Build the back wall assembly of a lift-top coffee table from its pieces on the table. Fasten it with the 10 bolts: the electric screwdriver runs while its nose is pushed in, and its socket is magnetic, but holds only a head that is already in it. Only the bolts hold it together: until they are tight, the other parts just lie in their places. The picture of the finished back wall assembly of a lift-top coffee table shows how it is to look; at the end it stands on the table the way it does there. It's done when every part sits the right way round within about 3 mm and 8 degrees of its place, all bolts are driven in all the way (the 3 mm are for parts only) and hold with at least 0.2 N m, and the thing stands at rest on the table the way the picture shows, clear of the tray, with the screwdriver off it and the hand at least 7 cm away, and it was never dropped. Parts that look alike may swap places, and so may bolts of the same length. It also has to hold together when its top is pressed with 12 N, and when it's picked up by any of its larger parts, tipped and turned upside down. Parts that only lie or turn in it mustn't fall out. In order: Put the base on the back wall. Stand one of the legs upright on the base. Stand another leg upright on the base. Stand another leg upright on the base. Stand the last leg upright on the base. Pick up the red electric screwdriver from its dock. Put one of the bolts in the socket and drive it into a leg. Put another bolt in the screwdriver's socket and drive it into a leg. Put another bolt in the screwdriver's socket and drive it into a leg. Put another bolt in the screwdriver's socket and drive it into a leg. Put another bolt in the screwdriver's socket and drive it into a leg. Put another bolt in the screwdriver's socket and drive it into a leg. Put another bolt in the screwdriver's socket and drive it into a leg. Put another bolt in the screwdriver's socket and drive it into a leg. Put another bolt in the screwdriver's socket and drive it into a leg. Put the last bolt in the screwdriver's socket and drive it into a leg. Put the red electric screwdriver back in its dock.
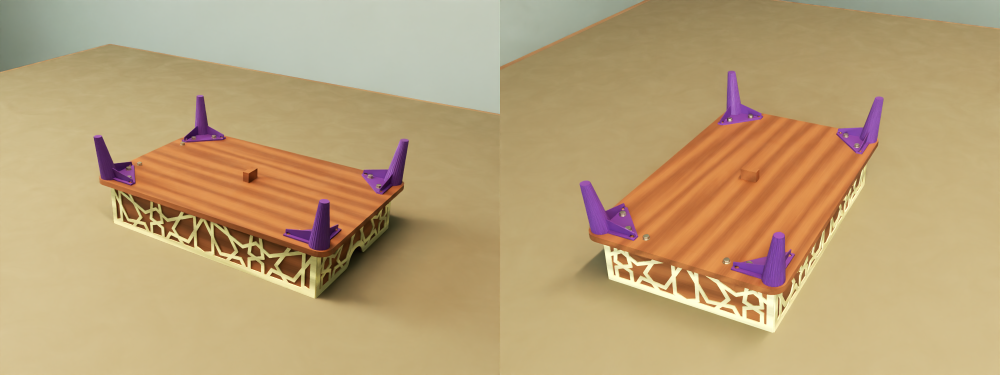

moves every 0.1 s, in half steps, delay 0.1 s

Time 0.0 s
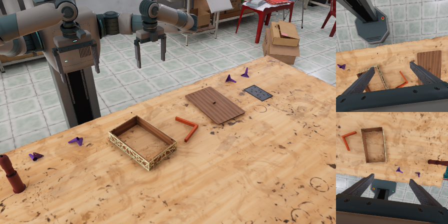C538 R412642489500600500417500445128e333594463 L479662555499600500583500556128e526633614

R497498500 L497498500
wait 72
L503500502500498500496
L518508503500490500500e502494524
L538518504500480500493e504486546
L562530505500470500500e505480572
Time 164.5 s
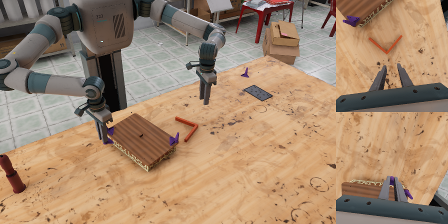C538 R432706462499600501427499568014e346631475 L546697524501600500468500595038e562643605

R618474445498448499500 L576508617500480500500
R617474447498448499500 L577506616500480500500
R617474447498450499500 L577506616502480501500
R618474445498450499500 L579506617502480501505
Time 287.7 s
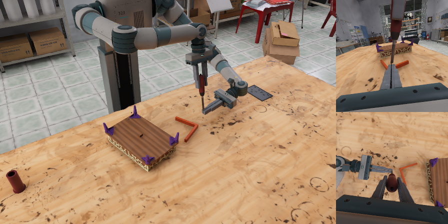C538 R541682533513597480417500445035e456611510 L546718526419520445444500583002e567691641

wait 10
R498498499
R500498497
hold
R502496494504500501500
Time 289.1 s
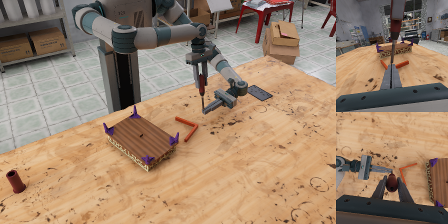C538 R541682533513597480417500445035e456611510 L546718526419519445444500583002e567691641

R505494491509500505500
R511492483517500511500
R515490474523500516500
R518492471529500518500
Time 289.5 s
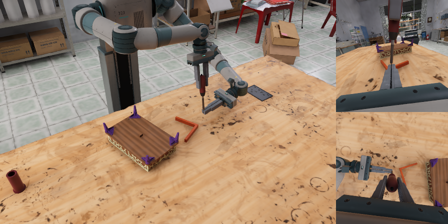C538 R542682531510598484417499445035e457611510 L546717526419519445444500583002e567691641

R518494471529504518500
R510496480521518512500
R505496491514532505500
R500496497504546501500
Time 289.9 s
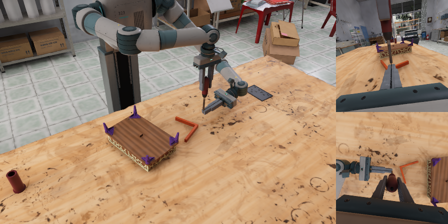C538 R545681527500600498415499447035e461613513 L546718526419519445444500583002e567691641

R497498500503552500500
R497498500500554500500
R497498500501554498500
R497498500501554498500
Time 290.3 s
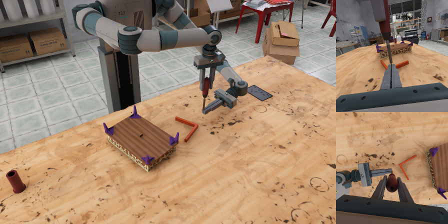C538 R546681526499600500405499469035e461613514 L546717526419520445444500583002e567691641

R497498500501556498500
R497498500501556498500
R497498500500556500500
R497498500500556500500
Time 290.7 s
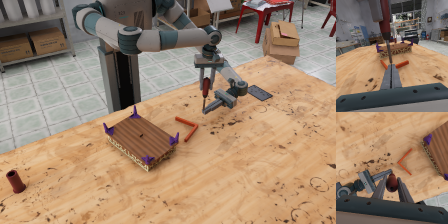C538 R546681526500600500400500498035e461613514 L546718526419520445444500583002e567690641

R497498500500554500500
R497496500501554498500
R497496500500554497500
R497496500500556497500
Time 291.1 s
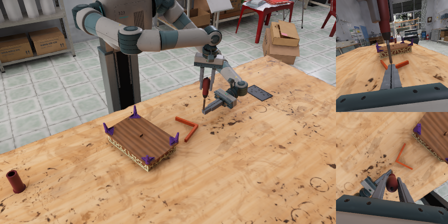C538 R546681526499600500403499526035e461613514 L546718526419520445444500583001e567690641

R499496502498556499500
R499496502500556500500
R499496502500552500500
R497496500500536497500
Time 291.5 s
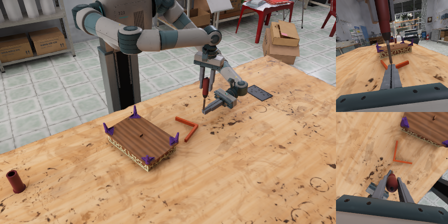C538 R546681526499600500415499553035e462613514 L546717526419519445444500583002e567690641

R497496500500522497500
hold
hold
hold
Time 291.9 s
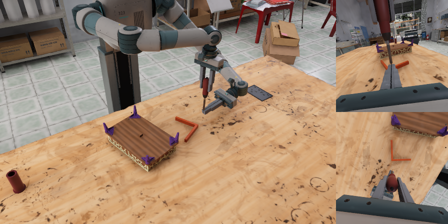C538 R546681526500600500425499566035e461613514 L546717526419519445444500583001e567691641

hold
hold
hold
hold
